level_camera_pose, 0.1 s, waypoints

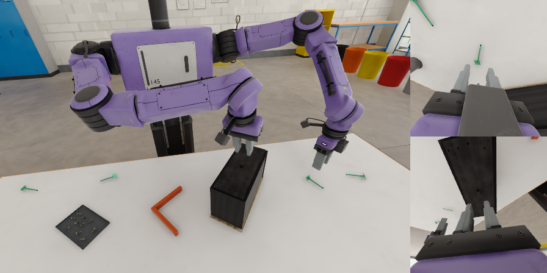R 104 348 443, 15 96 23, -87 2 49, 26. L 399 469 502, 0 100 1, -79 0 -61, 40. Base. Camera 1334, -2 56 83, 100 4 0
R526587361515596523413502549026 L600617375500600501421500439040 B500500500

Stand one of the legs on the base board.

R526587361516596522413503550026 L600629376500600501420500440040
